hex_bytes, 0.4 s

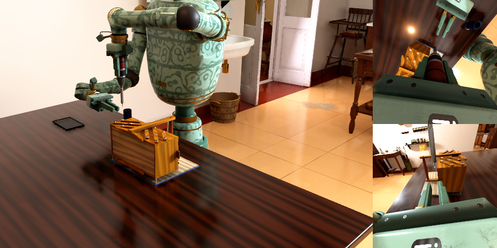R -301 594 1726, 75 17 -64, -63 -11 -77, 17. L -260 423 1685, 0 100 0, 52 0 86, 35. Base. Camera 757, 0 36 93, 100 -1 0

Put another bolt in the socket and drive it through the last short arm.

72D7D76568DF615376D254746A47D4800800800C4C800800800
